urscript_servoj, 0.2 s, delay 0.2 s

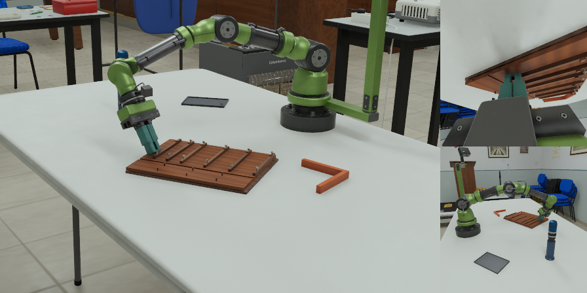R joints 11 67 5 46 -4 97 32, 560 20 34, -12 54 -83, -98 -21 0, 6. Camera 1341 1396 598, -55 -76 -33, -81 58 2
servoj([0.1979, 1.1732, 0.0901, 0.7968, -0.0615, 1.7015, 0.5535])
rq_move(238)

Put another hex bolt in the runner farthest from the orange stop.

servoj([0.1986, 1.1688, 0.0902, 0.8033, -0.0566, 1.6963, 0.5590])
rq_move(198)
